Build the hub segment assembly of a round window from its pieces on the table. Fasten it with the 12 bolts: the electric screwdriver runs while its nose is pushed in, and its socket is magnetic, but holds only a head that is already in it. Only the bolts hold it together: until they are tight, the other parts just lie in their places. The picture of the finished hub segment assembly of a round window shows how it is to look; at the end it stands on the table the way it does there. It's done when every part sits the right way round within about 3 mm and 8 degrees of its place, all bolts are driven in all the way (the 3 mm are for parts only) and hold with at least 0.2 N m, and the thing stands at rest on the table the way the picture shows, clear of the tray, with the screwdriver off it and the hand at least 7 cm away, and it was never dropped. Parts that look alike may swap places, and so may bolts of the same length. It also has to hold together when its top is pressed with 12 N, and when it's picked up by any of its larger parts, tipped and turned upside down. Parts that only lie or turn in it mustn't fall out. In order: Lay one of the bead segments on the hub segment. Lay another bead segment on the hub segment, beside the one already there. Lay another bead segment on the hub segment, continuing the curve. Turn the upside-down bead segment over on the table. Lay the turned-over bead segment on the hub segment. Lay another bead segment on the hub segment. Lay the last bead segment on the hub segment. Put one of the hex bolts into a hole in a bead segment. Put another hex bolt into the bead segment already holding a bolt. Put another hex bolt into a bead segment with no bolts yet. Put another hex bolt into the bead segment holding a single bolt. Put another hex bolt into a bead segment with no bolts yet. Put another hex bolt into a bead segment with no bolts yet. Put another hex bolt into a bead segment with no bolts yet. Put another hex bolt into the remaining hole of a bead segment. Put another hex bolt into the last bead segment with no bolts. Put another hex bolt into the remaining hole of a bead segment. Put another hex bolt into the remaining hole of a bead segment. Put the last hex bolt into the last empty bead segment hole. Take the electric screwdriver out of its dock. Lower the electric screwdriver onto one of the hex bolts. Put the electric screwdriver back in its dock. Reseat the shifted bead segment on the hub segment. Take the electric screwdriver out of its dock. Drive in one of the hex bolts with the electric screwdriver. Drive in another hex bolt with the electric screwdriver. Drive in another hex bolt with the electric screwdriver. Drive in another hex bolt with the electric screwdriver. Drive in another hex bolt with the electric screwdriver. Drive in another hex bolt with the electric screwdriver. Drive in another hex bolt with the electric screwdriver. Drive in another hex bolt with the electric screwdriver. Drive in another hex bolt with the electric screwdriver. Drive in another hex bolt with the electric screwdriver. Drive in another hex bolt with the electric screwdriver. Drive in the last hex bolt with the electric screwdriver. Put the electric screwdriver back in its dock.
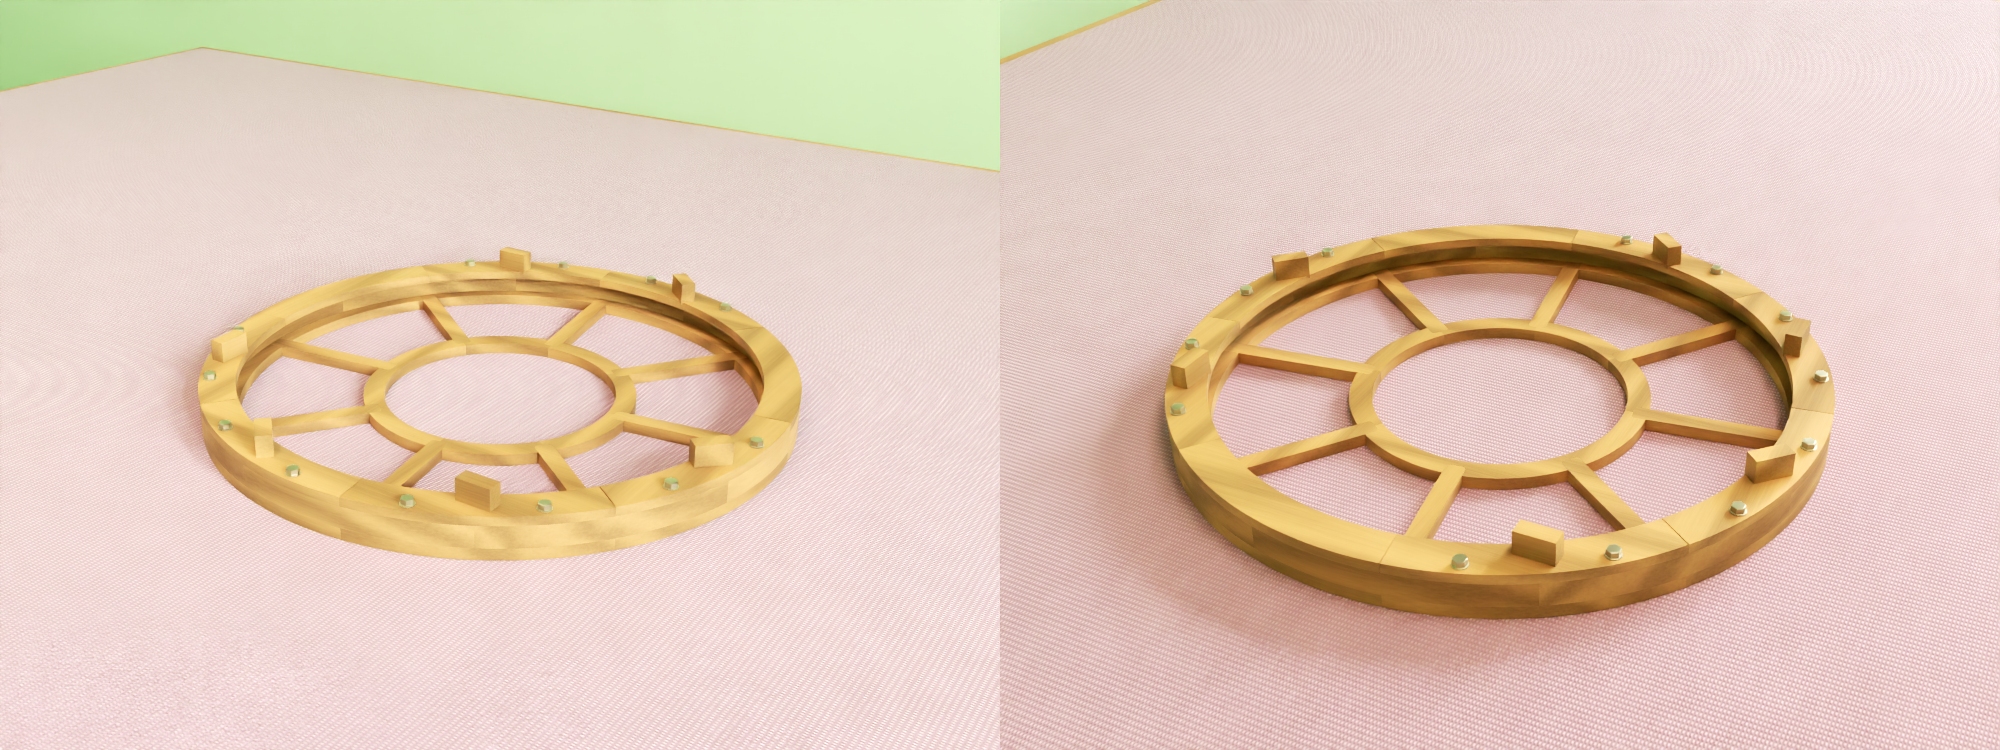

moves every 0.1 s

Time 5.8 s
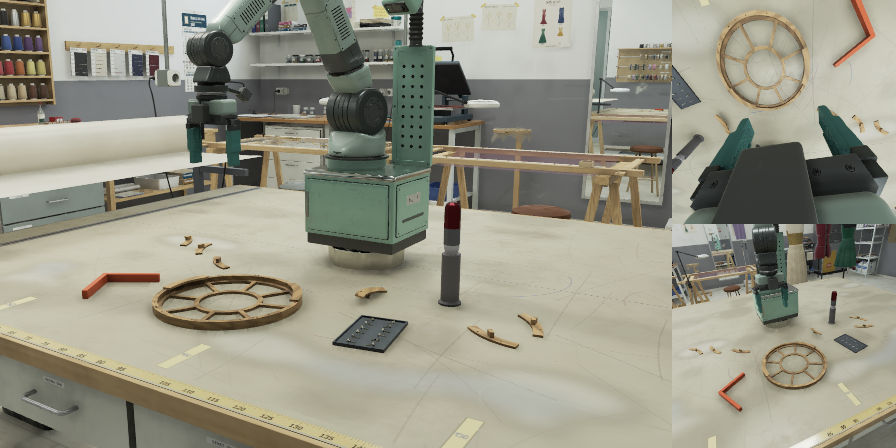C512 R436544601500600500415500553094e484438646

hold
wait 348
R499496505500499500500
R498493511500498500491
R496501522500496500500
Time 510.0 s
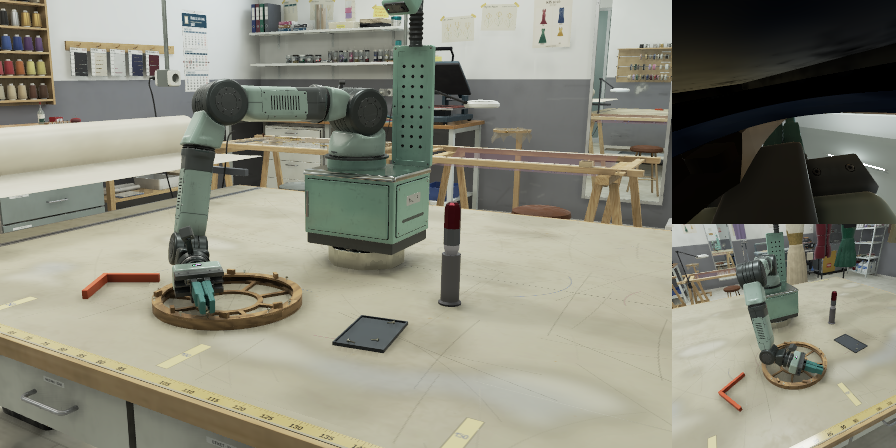C512 R440605547534524409594500535006e436514623

R501501500
hold
R500501500
hold
hold
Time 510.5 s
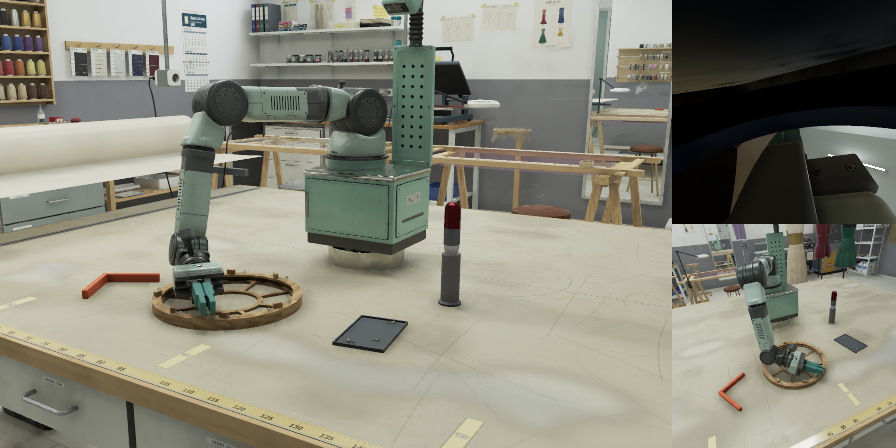C512 R440605547534524409594500535006e436514623

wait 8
R500501500
hold
hold
hold
hold
hold
R500501500
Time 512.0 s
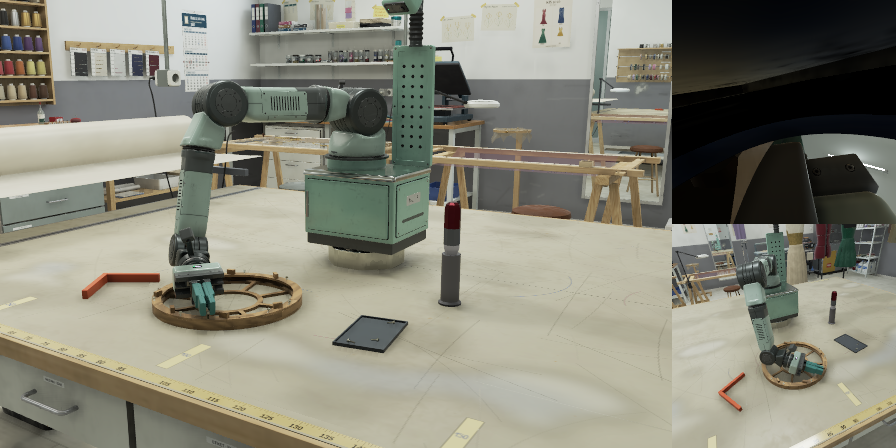C512 R440605547534524409594500535006e436514623

hold
hold
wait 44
R500501500
R500502500500500500514
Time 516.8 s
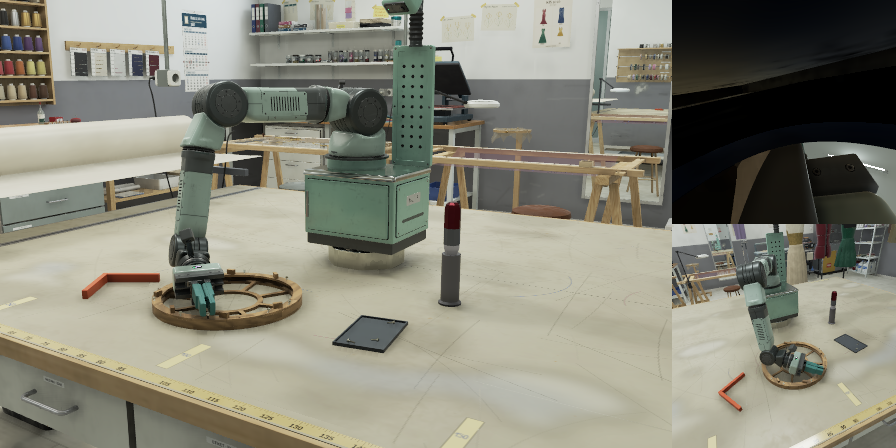C512 R440606547534524409594500535006e436515623

R500502500500500500505
hold
hold
hold
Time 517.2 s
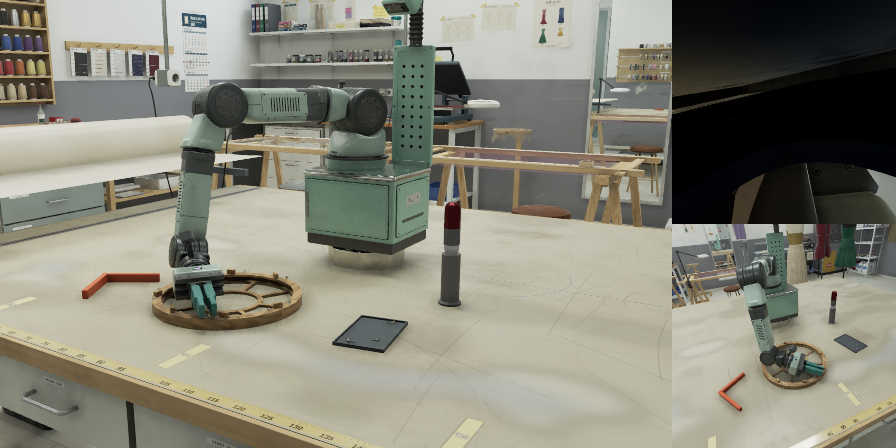C512 R440606547534524409594500535011e436515623

hold
hold
hold
hold
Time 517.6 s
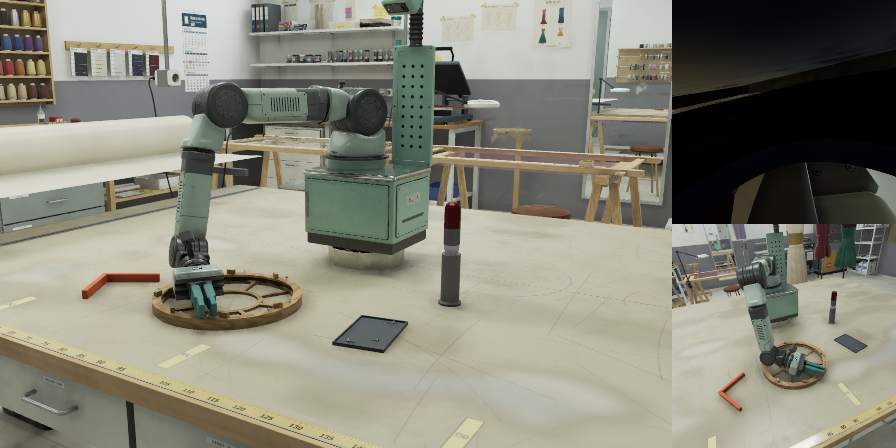C512 R440606547534524409594500535011e436515623

hold
hold
hold
hold
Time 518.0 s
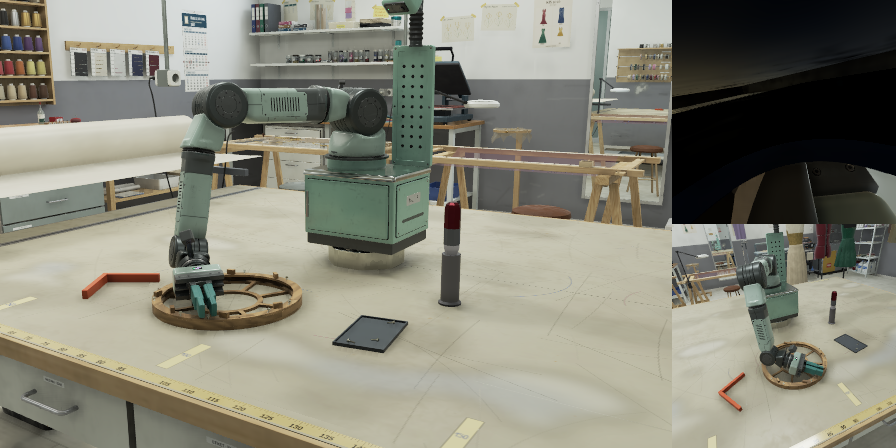C512 R440606547534524409594500535011e436515623

hold
hold
hold
hold
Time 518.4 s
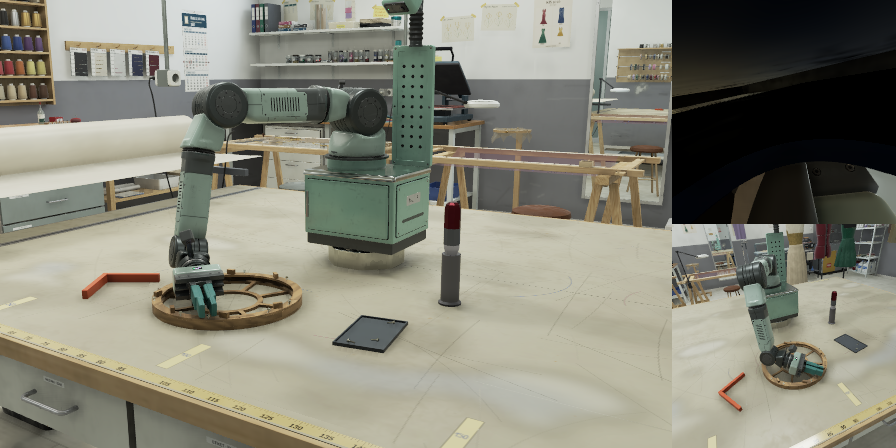C512 R440606547534524409594500535011e436515623

hold
hold
hold
hold
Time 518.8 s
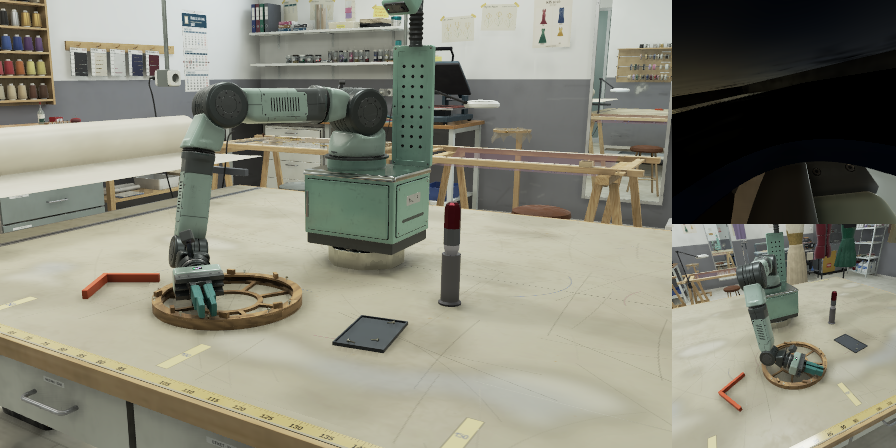C512 R440606547534524409594500535011e436515623

hold
hold
hold
hold
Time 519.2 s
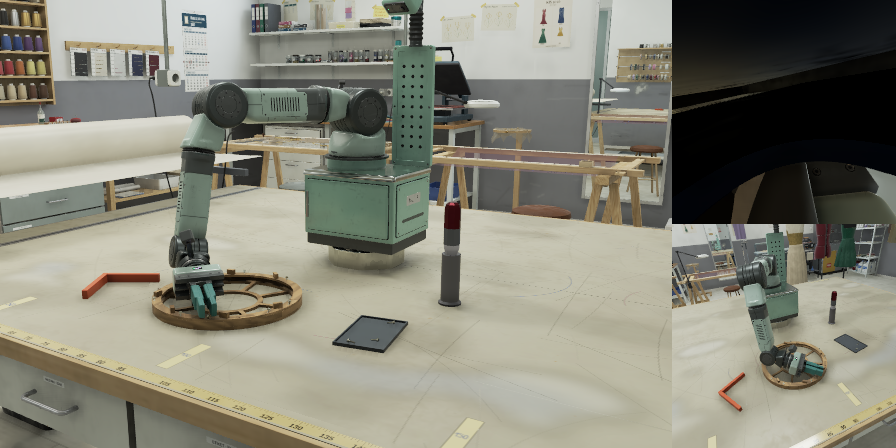C512 R440606547534524409594500535011e436515623

hold
hold
hold
hold
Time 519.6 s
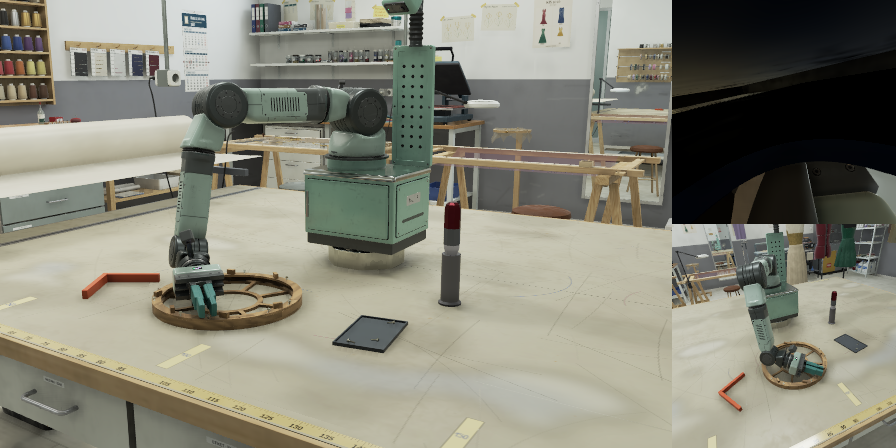C512 R440606547534524409594500535011e436515623

hold
hold
hold
hold
